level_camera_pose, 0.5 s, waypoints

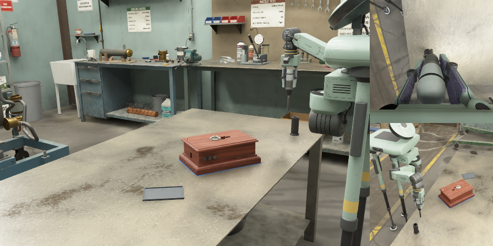R 530 312 1810, 0 100 1, -84 0 54, 35. Base. Camera 1359, -1 27 96, 100 3 0
R632578703500600501416500554035 B500500500

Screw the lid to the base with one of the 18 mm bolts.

R591577677500600500402500519026
